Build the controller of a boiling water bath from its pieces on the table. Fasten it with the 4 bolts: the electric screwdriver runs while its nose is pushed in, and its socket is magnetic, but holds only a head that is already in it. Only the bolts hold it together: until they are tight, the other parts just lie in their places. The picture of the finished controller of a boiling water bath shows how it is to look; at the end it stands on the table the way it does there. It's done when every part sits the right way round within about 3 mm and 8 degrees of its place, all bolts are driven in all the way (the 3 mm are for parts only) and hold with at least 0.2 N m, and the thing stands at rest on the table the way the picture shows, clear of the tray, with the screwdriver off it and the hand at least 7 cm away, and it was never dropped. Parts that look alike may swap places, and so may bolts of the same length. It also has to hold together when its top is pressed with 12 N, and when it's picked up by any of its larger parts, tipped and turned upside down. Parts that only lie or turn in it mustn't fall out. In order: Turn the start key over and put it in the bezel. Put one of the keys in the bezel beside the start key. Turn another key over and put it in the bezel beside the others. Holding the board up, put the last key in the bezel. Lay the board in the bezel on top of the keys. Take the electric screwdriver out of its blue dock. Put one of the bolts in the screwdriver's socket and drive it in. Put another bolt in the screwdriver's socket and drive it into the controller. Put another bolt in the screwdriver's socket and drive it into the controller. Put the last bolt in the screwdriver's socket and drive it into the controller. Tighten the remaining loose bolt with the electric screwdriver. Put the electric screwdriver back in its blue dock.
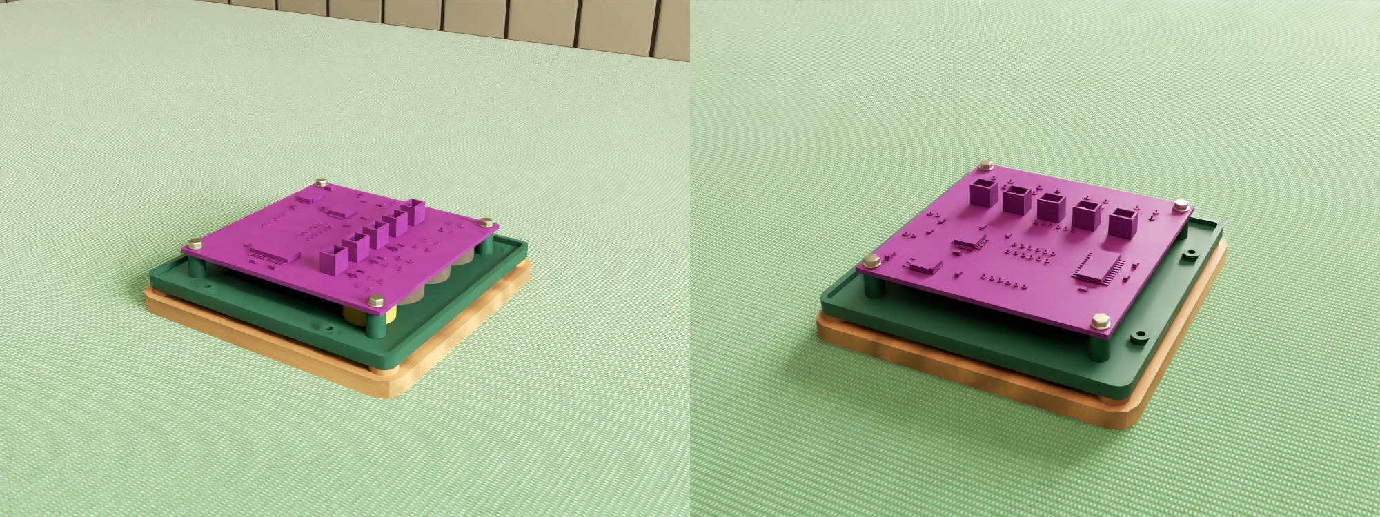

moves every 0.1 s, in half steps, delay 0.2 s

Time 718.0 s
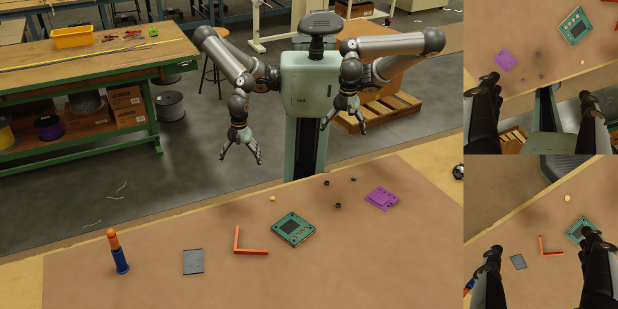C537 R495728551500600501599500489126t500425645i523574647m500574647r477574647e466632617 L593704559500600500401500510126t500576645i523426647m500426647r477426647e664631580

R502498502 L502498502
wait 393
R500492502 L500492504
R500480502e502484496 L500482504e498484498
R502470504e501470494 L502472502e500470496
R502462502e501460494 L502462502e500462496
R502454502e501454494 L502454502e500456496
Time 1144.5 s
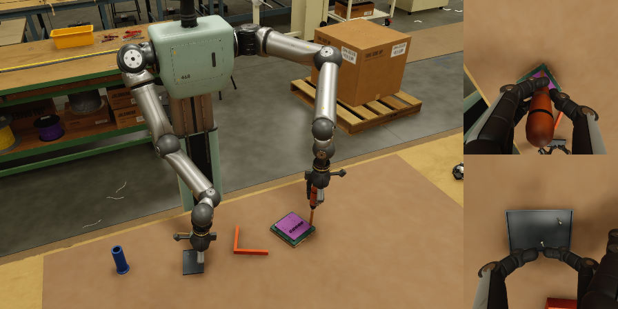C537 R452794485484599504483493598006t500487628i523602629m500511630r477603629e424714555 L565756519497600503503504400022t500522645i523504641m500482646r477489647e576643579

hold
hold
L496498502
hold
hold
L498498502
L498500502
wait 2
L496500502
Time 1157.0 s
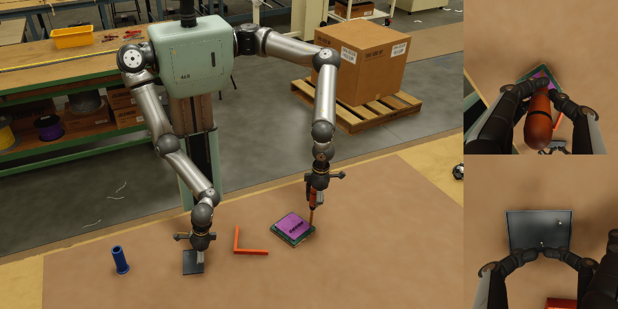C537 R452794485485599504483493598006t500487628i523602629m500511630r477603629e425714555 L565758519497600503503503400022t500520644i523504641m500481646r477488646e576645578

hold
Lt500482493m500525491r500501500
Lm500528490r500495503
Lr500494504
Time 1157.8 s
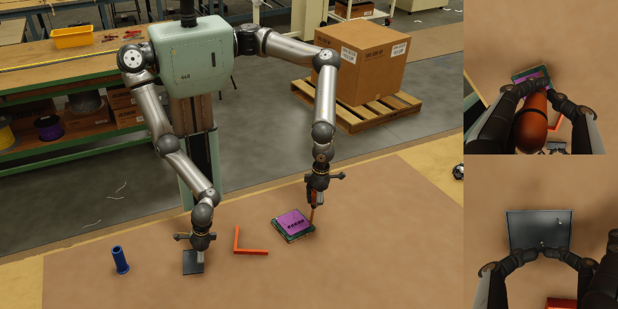C537 R452794485485599504483493598006t500487628i523602629m500511630r477603629e425714555 L565759519497600504504504400024t500517643i523504641m500475648r477500643e575645578

hold
hold
hold
Lt500485494
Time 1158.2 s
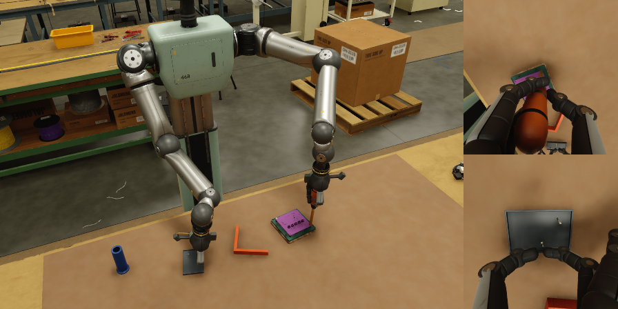C537 R452794485485599504483493598006t500487628i523602629m500511630r477603629e425714555 L565759519497600504504504400024t500517643i523504641m500475648r477499644e575645578

L498496502
L498490502m500530488r500496502
L498488502
L498486500
hold
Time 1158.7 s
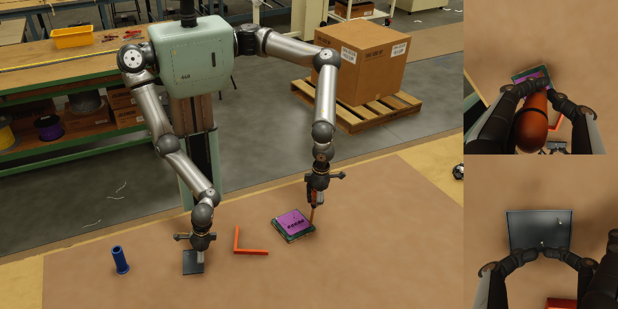C537 R452794485485599504483493598006t500487628i523602629m500511630r477603629e425714555 L565759519497600504503504400024t500517643i523504641m500475648r477499644e576645578

Lm500531487r500496502
L496494502
hold
Lr500495502
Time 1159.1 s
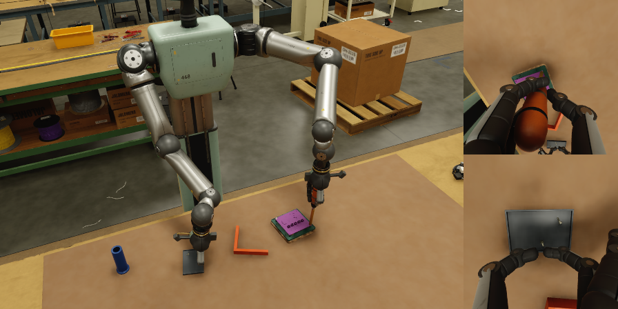C537 R452794485485599504483493598006t500487628i523602629m500511630r477603629e424715555 L565758519497600503503503400024t500517643i523504641m500475648r477499644e576644579

hold
hold
Lm500531486
hold
Lr500494502
hold
Lt500485494
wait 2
L496496502
L496500502r500495503
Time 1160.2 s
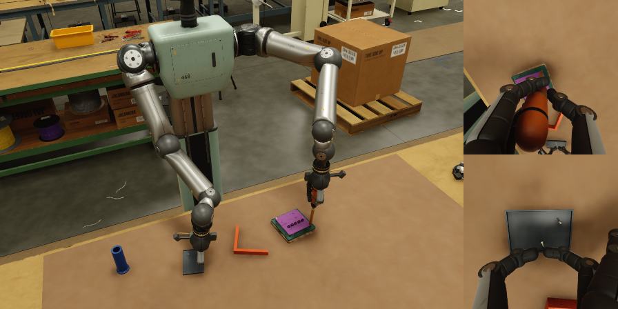C537 R452794485484599504483493598006t500487628i523602629m500511630r477603629e424715555 L565758519497600503503503400024t500518643i523504641m500475648r477498644e576644579

L496504502
L496504502
L498502500
Lr500495502
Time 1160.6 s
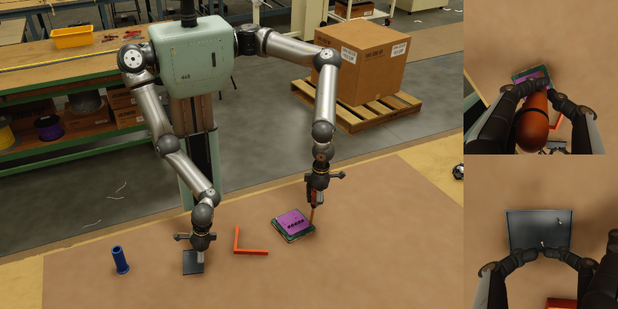C537 R452794485484599504483493598006t500487628i523602629m500511630r477603629e424715555 L565759520497600503503504400024t500518643i523504641m500475648r477497645e576645579

hold
hold
Lt500485494
Lr500494502
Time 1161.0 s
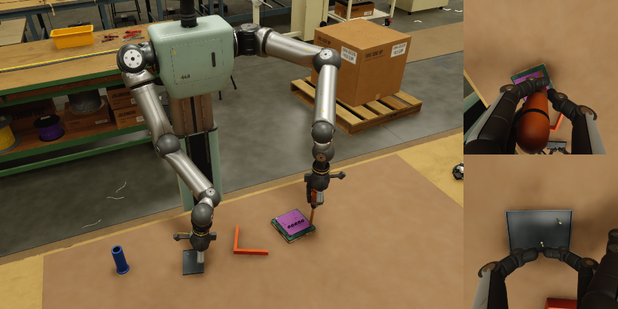C537 R452794485485599504483493598006t500487628i523602629m500511630r477603629e425714555 L565759519497600503503503400024t500518643i523504641m500476647r477497645e576645578

hold
hold
hold
hold
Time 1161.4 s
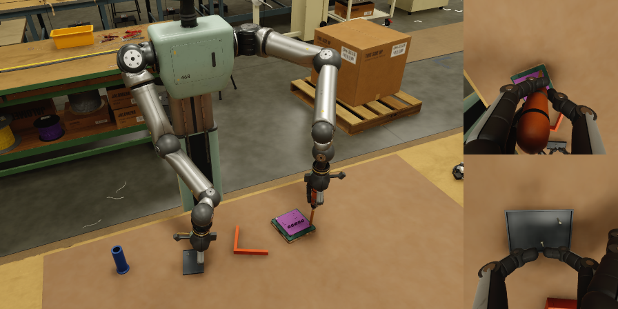C537 R452794485485599504483493598006t500487628i523602629m500511630r477603629e425714555 L565759519497600503503503400024t500518643i523504641m500476647r477497645e576645578

hold
hold
Lr500494503
Lm500530487
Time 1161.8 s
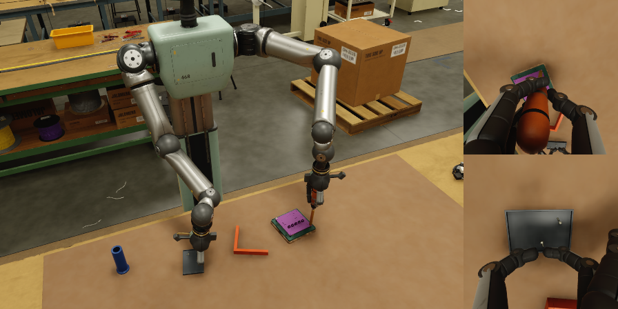C537 R452794485485599504483493598006t500487628i523602629m500511630r477603629e425714555 L565759519497600503503503400024t500518643i523504641m500476647r477497645e576645578

hold
hold
Lt500485495r500495502
hold
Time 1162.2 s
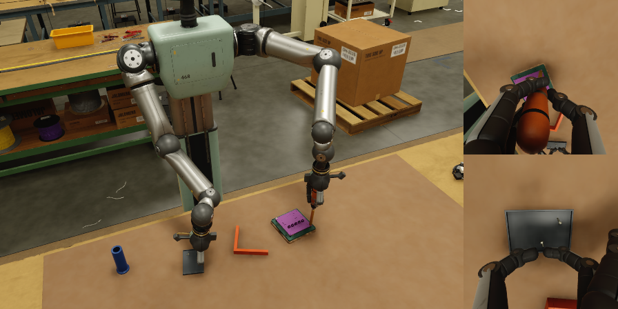C537 R452794485485599504483493598006t500487628i523602629m500511630r477603629e425714555 L565759519497600503503503400024t500518643i523504641m500476647r477496646e576645578

hold
Lt500485494
hold
hold
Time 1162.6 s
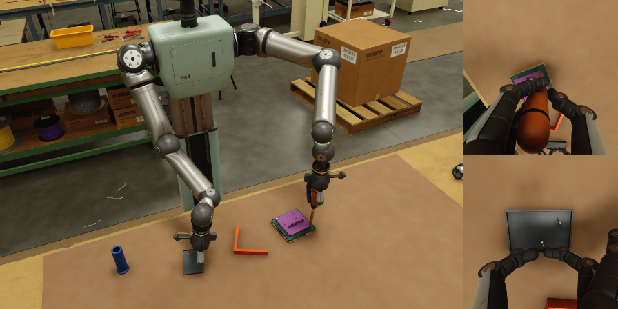C537 R452794485485599504483493598006t500487628i523602629m500511630r477603629e425714555 L565759519497600503503503400024t500518644i523504641m500476647r477496646e576645578

hold
hold
hold
hold
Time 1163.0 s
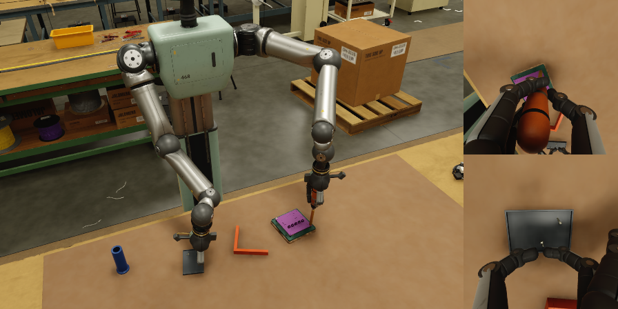C537 R452794485485599504483493598006t500487628i523602629m500511630r477603629e425714555 L565759519497600503503503400024t500518644i523504641m500476647r477496646e576645578

hold
Lr500494502
hold
hold
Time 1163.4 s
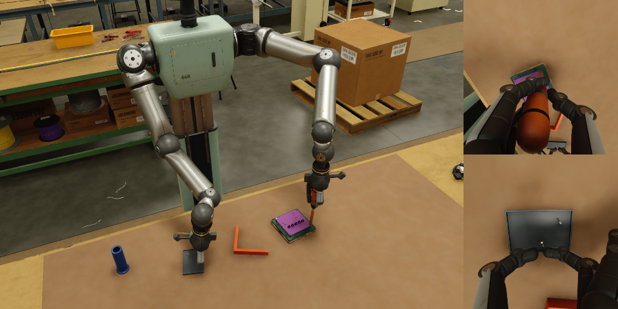C537 R452794485485599504483493598006t500487628i523602629m500511630r477603629e425714555 L565759519497600503503503400024t500518644i523504641m500476647r477496646e576645578

Lm500529487
hold
hold
hold
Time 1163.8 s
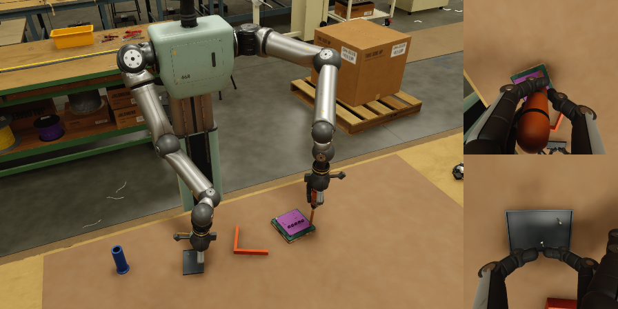C537 R452794485485599504483493598006t500487628i523602629m500511630r477603629e425714555 L565759519497600503503503400024t500518644i523504641m500475647r477496646e576645578

hold
hold
hold
hold
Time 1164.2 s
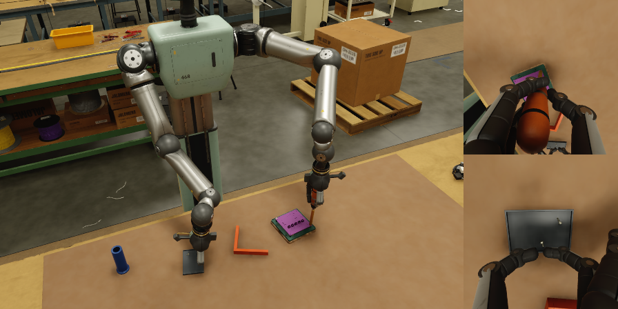C537 R452794485485599504483493598006t500487628i523602629m500511630r477603629e425714555 L565759519497600503503503400024t500518644i523504641m500475647r477496646e576645578

hold
hold
hold
hold
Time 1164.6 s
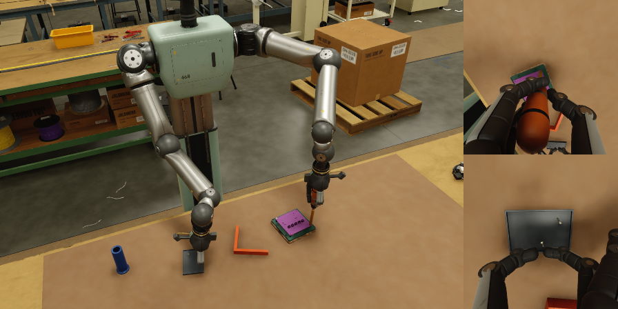C537 R452794485485599504483493598006t500487628i523602629m500511630r477603629e425714555 L565759519497600503503503400024t500518644i523504641m500475647r477496646e576645578

hold
hold
hold
hold
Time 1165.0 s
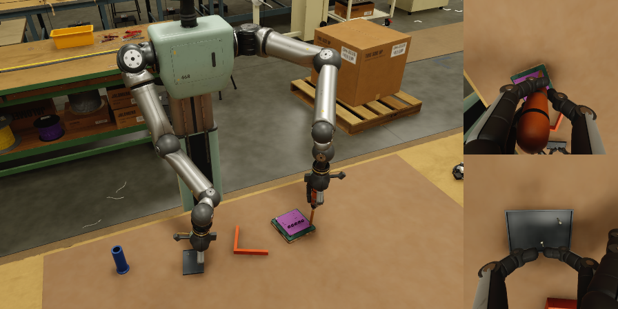C537 R452794485485599504483493598006t500487628i523602629m500511630r477603629e425714555 L565759519497600503503503400024t500518644i523504641m500475647r477496646e576645578

hold
hold
Lm500529488
Lt500486495
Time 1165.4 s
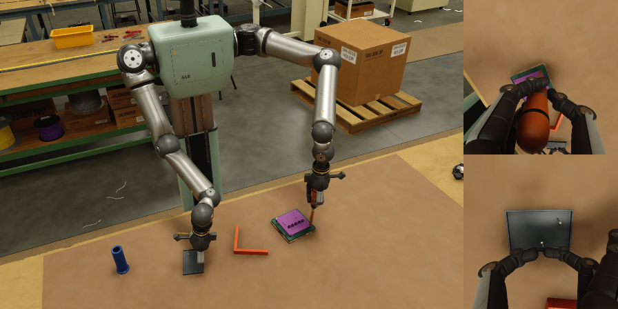C537 R452794485485599504483493598006t500487628i523602629m500511630r477603629e425714555 L565759519497600503503503400024t500518644i523504641m500475647r477496646e576645578

hold
hold
hold
hold
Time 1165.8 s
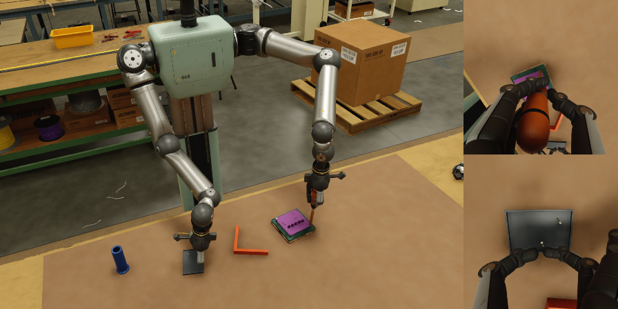C537 R452794485485599504483493598006t500487628i523602629m500511630r477603629e425714555 L565759519497600503503503400024t500518644i523504641m500475647r477496646e576645578

hold
hold
hold
hold
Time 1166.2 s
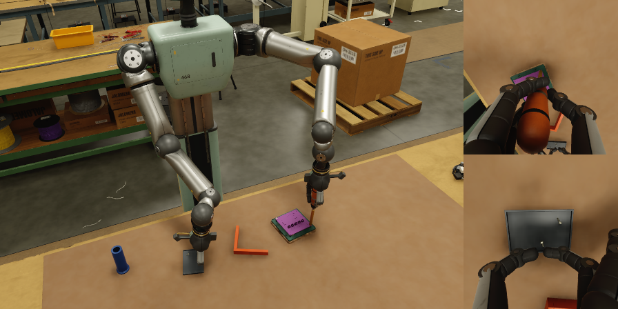C537 R452794485485599504483493598006t500487628i523602629m500511630r477603629e425714555 L565759519497600503503503400024t500518644i523504641m500475647r477496646e576645578

hold
hold
Lr500495502
hold
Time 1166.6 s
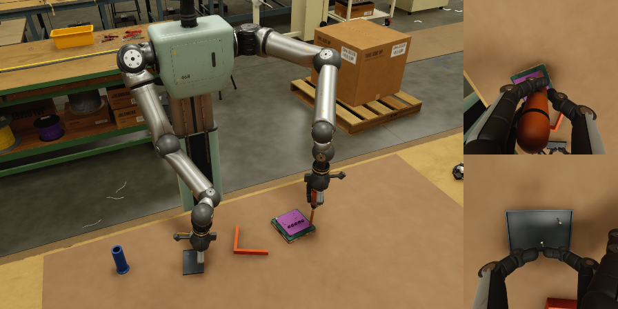C537 R452794485485599504483493598006t500487628i523602629m500511630r477603629e425714555 L565759519497600503503503400024t500518644i523504641m500475647r477495646e576645578

Lr500496502
hold
hold
hold
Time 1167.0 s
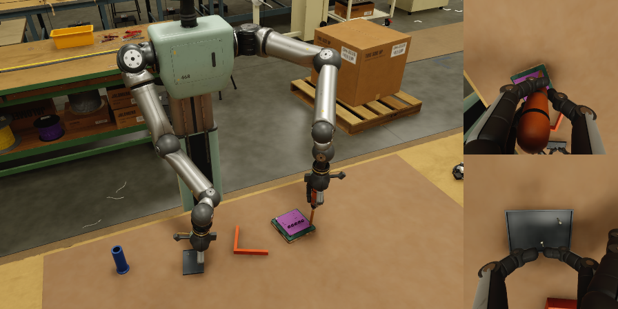C537 R452794485485599504483493598006t500487628i523602629m500511630r477603629e425714555 L565759519497600503503503400024t500518644i523504641m500475647r477495646e576645578

Lr500497501
hold
hold
Lt500484494i500502500m500530488r500498501
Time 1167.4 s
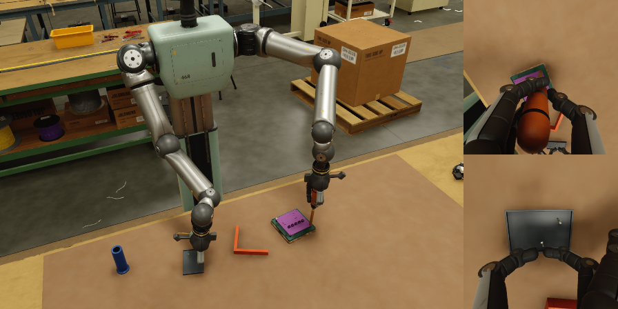C537 R452794485485599504483493598006t500487628i523602629m500511630r477603629e425714555 L565759519497600503503503400024t500518644i523504641m500476647r477495646e576645578

hold
hold
hold
hold
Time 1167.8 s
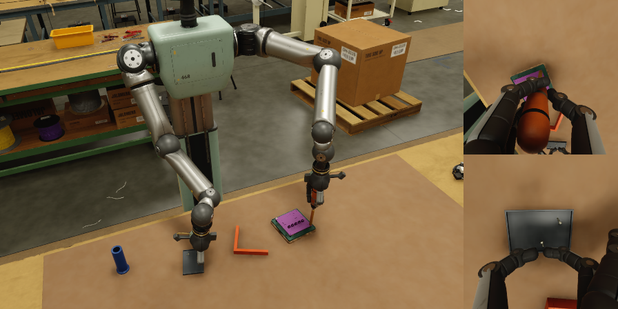C537 R452794485485599504483493598006t500487628i523602629m500511630r477603629e425714555 L565759519497600503503503400024t500518644i523506641m500475647r477495646e576645578

hold
hold
hold
hold
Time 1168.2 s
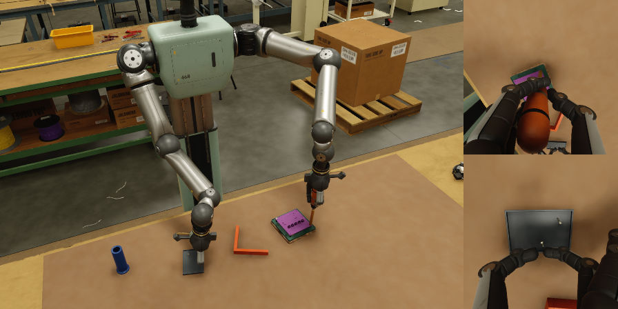C537 R452794485485599504483493598006t500487628i523602629m500511630r477603629e425714555 L565759519497600503503503400024t500518644i523506641m500475647r477495646e576645578

hold
hold
hold
hold
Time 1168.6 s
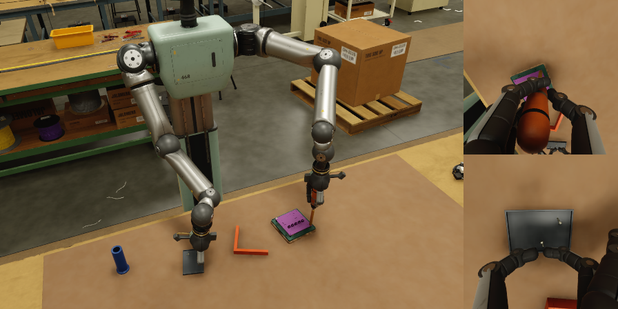C537 R452794485485599504483493598006t500487628i523602629m500511630r477603629e425714555 L565759519497600503503503400024t500518644i523506641m500475647r477495646e576645578

hold
hold
hold
hold
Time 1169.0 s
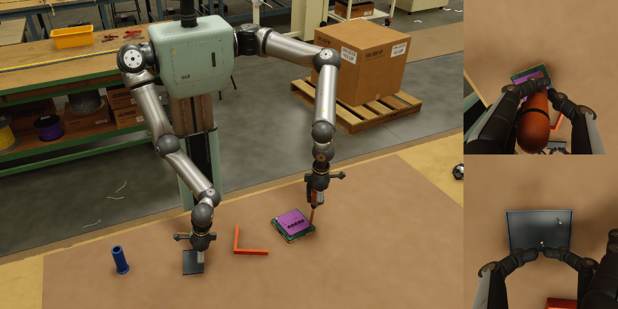C537 R452794485485599504483493598006t500487628i523602629m500511630r477603629e425714555 L565759519497600503503503400024t500518644i523506641m500475647r477495646e576645578

hold
hold
L498502504
L498508504
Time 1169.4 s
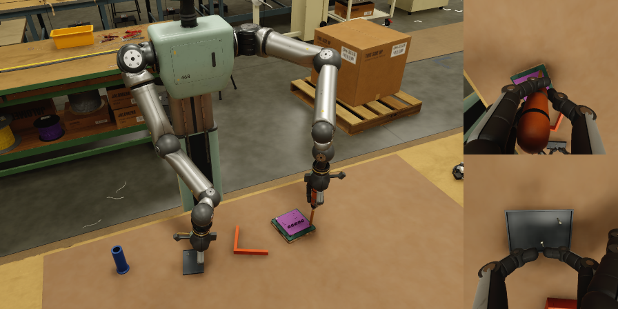C537 R452794485485599504483493598006t500487628i523602629m500511630r477603629e425714555 L565759519497600503503503400024t500518644i523506641m500475647r477495646e576645578

L496514502
L496514502
L496514504
Lr500499501
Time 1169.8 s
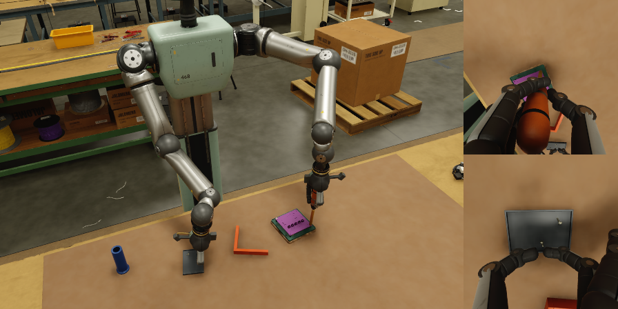C537 R452794485485599504483493598006t500487628i523602629m500511630r477603629e425714555 L565760519497600503503503400024t500518644i523506641m500475647r477495646e575646578

hold
L500504502
L500502502t500485495i500499500m500530488r500510494
L498496502
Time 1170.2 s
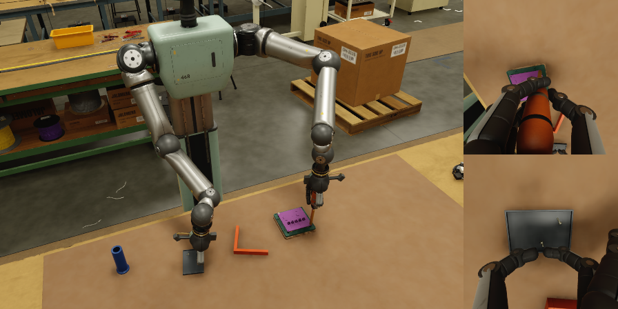C537 R452794485485599504483493598006t500487628i523602629m500511630r477603629e425714555 L565761519497600504504504400024t500518644i523506641m500476647r477494647e575647578

L498490504i500499500
L498488504t500483494i500501500
L498488502t500482493r500501500
hold
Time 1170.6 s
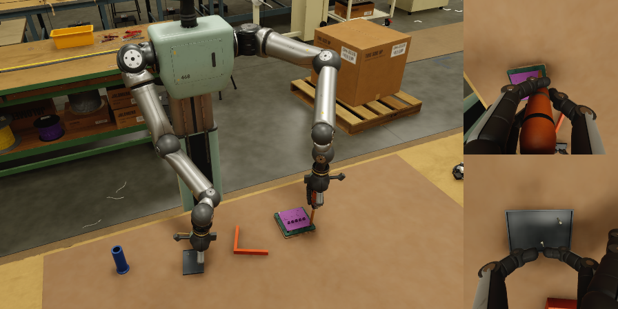C537 R452794485484599504483493598006t500487628i523602629m500511630r477603629e425714555 L565760520497600504503504400024t500520645i523505641m500478647r477504641e575646578

L496492500
Lm500529488r500501500
Lt500481493
hold
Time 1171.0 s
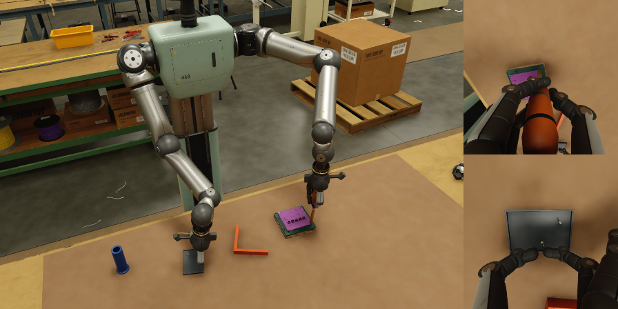C537 R452794485485599504483493598006t500487628i523602629m500511630r477603629e424715555 L565760520497600503503504400024t500520645i523506641m500478647r477505641e576646579

hold
Li500500501
hold
Lt500481492
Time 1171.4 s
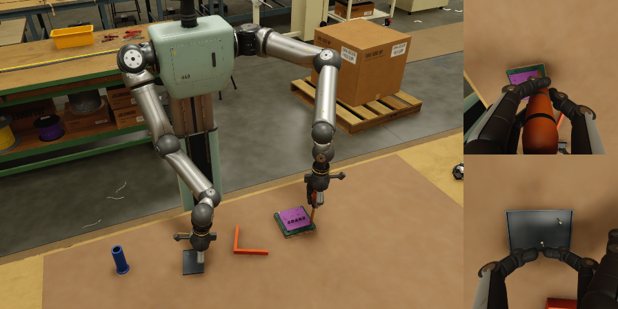C537 R452794485484599504483493598006t500487628i523602629m500511630r477603629e424715555 L565760519497600503503504400024t500520645i523506641m500478647r477505641e576645579

Lt500480492i500501499r500501500
Lm500530488
hold
L498498502
L498500500
L496502500i500500501
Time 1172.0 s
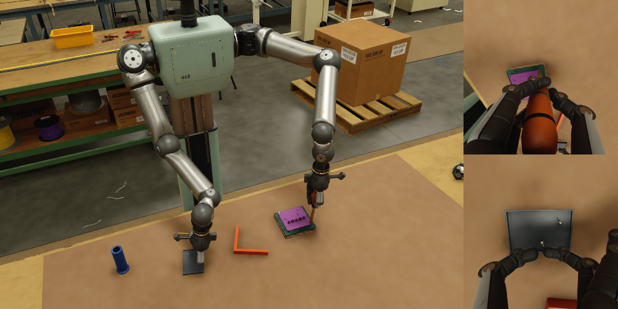C537 R452794485484599504483493598006t500487628i523602629m500511630r477603629e424715555 L565760519497600503503504400024t500520645i523506642m500477647r477506642e576645579

L496502502
hold
hold
hold
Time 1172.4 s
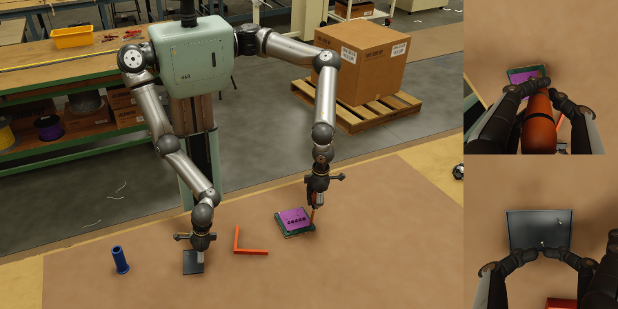C537 R452794485484599504483493598006t500487628i523602629m500511630r477603629e424714555 L565760519497600503503503400024t500519645i523506642m500477647r477506641e575646578

hold
hold
hold
hold
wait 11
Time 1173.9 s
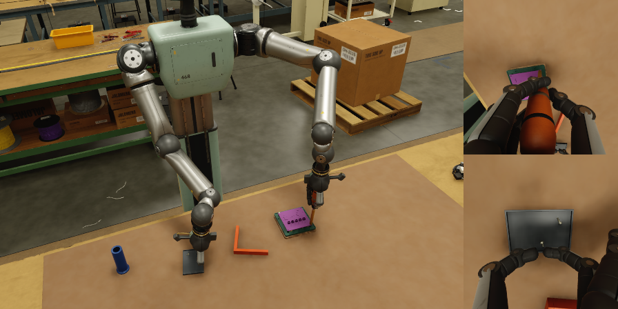C537 R452794485485599504483493598006t500487628i523602629m500511630r477603629e425714555 L565760519497600503503503400024t500519645i523506643m500477647r477506641e575646578

hold
hold
hold
hold
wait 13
